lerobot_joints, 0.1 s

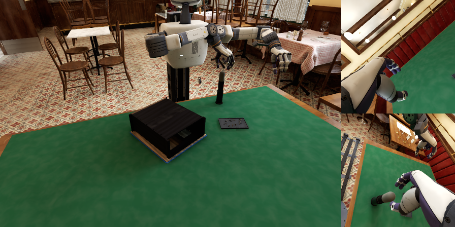R joints 100 12 -83 118 77 -70 51, 356 125 1008, -3 -4 -100, 49 87 -4, 44, tips 15 17 124, 23 76 125, 6 76 125, -10 40 66, -21 39 59. L joints 49 87 -44 121 58 -34 35, 558 340 1023, 48 -12 -87, -84 23 -50, 57, tips 15 -10 124, 24 -83 125, 6 -83 125, -10 -40 66, -21 -39 60. Torso joints 623. Base. Camera 1361 -492 1441, -80 22 -55, 29 96 -4
{"right_j1.pos": 99.8, "right_j2.pos": 11.9, "right_j3.pos": -82.6, "right_j4.pos": 118.4, "right_j5.pos": 76.9, "right_j6.pos": -70.1, "right_j7.pos": 51.0, "right_grip.pos": 46, "right_thumb_x.pos": 14.9, "right_thumb_y.pos": 17.4, "right_thumb_z.pos": 124.2, "right_index_x.pos": 23.5, "right_index_y.pos": 76.1, "right_index_z.pos": 125.1, "right_middle_x.pos": 6.3, "right_middle_y.pos": 76.5, "right_middle_z.pos": 125.2, "right_ring_x.pos": -9.8, "right_ring_y.pos": 40.2, "right_ring_z.pos": 65.7, "right_little_x.pos": -21.2, "right_little_y.pos": 39.1, "right_little_z.pos": 59.4, "left_j1.pos": 48.6, "left_j2.pos": 86.6, "left_j3.pos": -44.1, "left_j4.pos": 121.4, "left_j5.pos": 57.9, "left_j6.pos": -33.8, "left_j7.pos": 35.4, "left_grip.pos": 60, "left_thumb_x.pos": 15.1, "left_thumb_y.pos": -10.5, "left_thumb_z.pos": 124.4, "left_index_x.pos": 23.6, "left_index_y.pos": -82.6, "left_index_z.pos": 125.4, "left_middle_x.pos": 6.4, "left_middle_y.pos": -82.7, "left_middle_z.pos": 125.2, "left_ring_x.pos": -10.1, "left_ring_y.pos": -40.2, "left_ring_z.pos": 66.1, "left_little_x.pos": -20.9, "left_little_y.pos": -39.0, "left_little_z.pos": 59.6, "t1.pos": 623.0, "forward.pos": 0.0, "left.pos": 0.0, "turn_left.pos": 0.0}

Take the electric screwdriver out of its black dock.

{"right_j1.pos": 99.6, "right_j2.pos": 11.7, "right_j3.pos": -82.8, "right_j4.pos": 118.3, "right_j5.pos": 76.5, "right_j6.pos": -70.0, "right_j7.pos": 51.1, "right_grip.pos": 45, "right_thumb_x.pos": 14.6, "right_thumb_y.pos": 17.6, "right_thumb_z.pos": 123.8, "right_index_x.pos": 23.4, "right_index_y.pos": 76.3, "right_index_z.pos": 125.1, "right_middle_x.pos": 6.2, "right_middle_y.pos": 75.9, "right_middle_z.pos": 125.7, "right_ring_x.pos": -9.8, "right_ring_y.pos": 40.2, "right_ring_z.pos": 66.3, "right_little_x.pos": -21.1, "right_little_y.pos": 39.1, "right_little_z.pos": 59.7, "left_j1.pos": 48.6, "left_j2.pos": 86.6, "left_j3.pos": -44.1, "left_j4.pos": 121.4, "left_j5.pos": 57.9, "left_j6.pos": -33.8, "left_j7.pos": 35.4, "left_grip.pos": 60, "left_thumb_x.pos": 15.3, "left_thumb_y.pos": -9.9, "left_thumb_z.pos": 124.4, "left_index_x.pos": 24.1, "left_index_y.pos": -82.2, "left_index_z.pos": 125.4, "left_middle_x.pos": 6.4, "left_middle_y.pos": -82.8, "left_middle_z.pos": 125.2, "left_ring_x.pos": -10.2, "left_ring_y.pos": -40.3, "left_ring_z.pos": 66.1, "left_little_x.pos": -21.3, "left_little_y.pos": -39.5, "left_little_z.pos": 59.2, "t1.pos": 623.0, "forward.pos": 0.0, "left.pos": 0.0, "turn_left.pos": 0.0}
